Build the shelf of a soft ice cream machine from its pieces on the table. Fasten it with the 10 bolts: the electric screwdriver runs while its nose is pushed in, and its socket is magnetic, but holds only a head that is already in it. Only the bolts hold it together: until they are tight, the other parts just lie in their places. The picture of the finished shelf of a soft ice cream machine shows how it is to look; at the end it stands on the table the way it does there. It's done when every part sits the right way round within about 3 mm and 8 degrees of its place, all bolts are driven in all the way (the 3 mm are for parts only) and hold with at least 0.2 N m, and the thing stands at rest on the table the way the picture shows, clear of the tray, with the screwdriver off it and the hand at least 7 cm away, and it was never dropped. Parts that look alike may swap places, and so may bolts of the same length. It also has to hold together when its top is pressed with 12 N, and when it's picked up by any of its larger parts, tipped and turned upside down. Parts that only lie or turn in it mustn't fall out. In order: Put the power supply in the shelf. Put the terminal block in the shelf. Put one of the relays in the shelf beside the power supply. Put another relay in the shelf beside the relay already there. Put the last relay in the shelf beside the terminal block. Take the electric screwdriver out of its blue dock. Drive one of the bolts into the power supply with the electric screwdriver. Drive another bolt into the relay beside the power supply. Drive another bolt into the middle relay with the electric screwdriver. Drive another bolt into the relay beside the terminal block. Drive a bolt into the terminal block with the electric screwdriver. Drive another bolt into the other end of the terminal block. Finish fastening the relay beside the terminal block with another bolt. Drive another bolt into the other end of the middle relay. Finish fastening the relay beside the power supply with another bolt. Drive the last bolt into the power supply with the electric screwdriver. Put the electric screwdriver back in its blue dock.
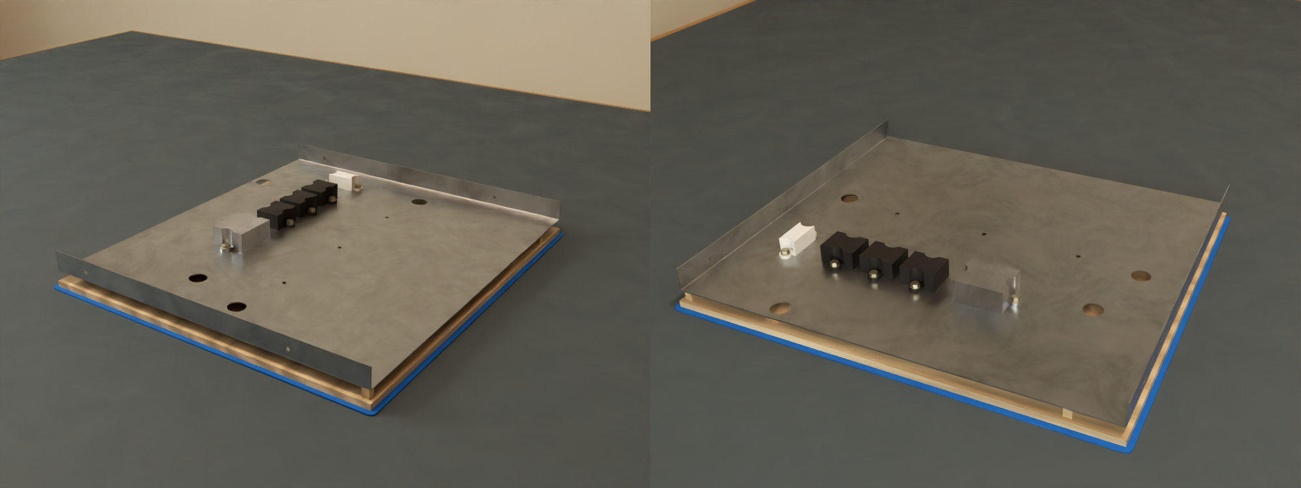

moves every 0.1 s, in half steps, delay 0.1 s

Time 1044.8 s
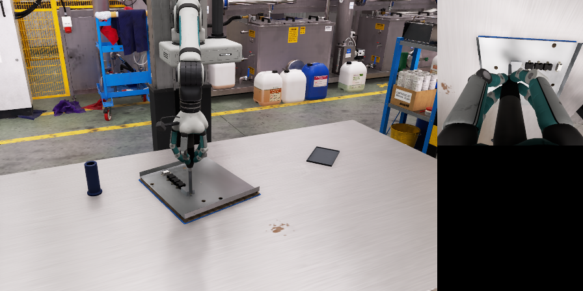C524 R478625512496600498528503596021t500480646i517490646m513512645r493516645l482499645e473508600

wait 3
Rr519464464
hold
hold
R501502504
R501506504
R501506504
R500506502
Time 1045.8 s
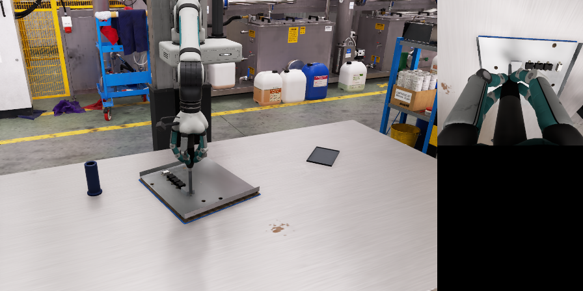C524 R478625512496600498528503596021t500480646i517490646m513512645r493516645l482499645e474508600

R501506504
R501504504
R499502506l543504460
R497504505
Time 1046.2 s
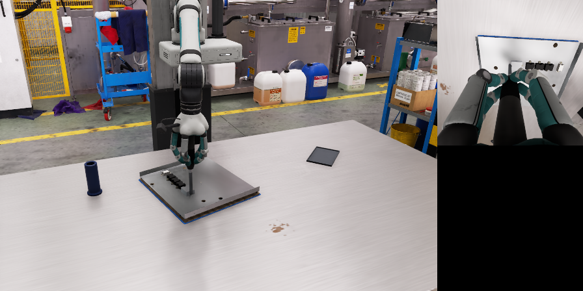C524 R479626512496600498528503596021t500480646i517490646m513512645r493516645l482499645e474508599

R496506503
R496508501
R498508502
hold
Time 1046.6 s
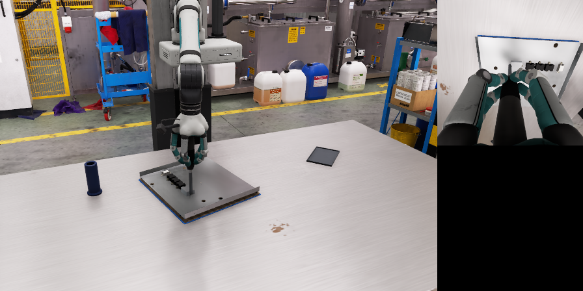C524 R478627512497600498528503596021t500480646i517490646m513512645r493516645l482499645e473509599

hold
hold
hold
hold
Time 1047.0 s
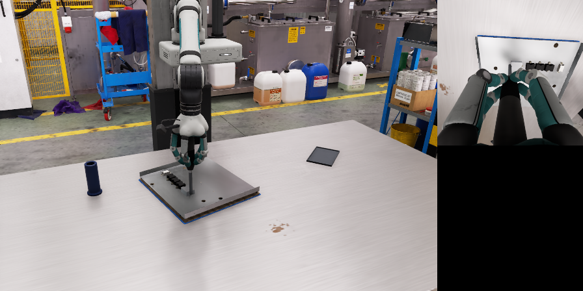C524 R479627512497600498528503596021t500480646i517490646m513512645r493516645l482499645e474509599

hold
R499506504t500528481i462518465m474473470r517466469l541503465
R499512504t500523487i467516474m477478479r513471478l535502474
R499516504t500519490i472515480m480482484r510475483l531500480
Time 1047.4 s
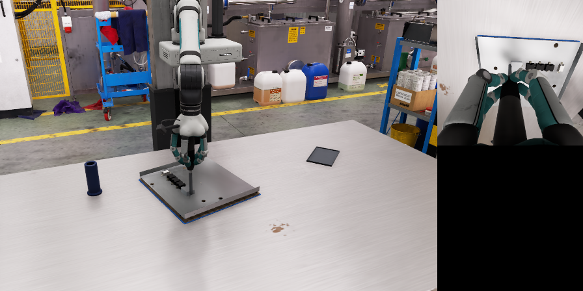C524 R479628512497600498528503596021t500480646i517490646m513513645r493516645l482499645e474509599

R499518504t500516492i475514483m482485487r507478486l527499483
R499522504t500514493i478513485m484487489r506480489l525499485
R499526504i481510488m487487489r508484490l520502489
R499526506i482510490m488487491r507485491l518502491
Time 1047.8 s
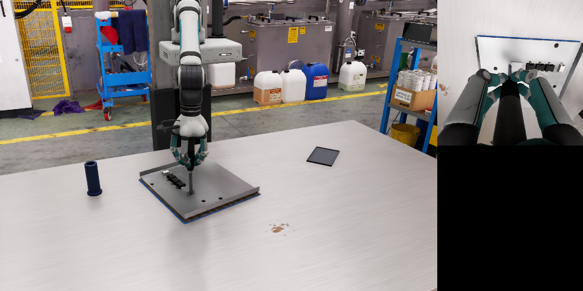C524 R479628512496600498528503596022t500479646i518490646m513513645r492516645l481498645e474510599

R499528506t500513493i483510490m488488491l518501491
Rt500512494i484509491m488489492r506486492l517500492
Rm489489492
R497530507r505486493l516500492
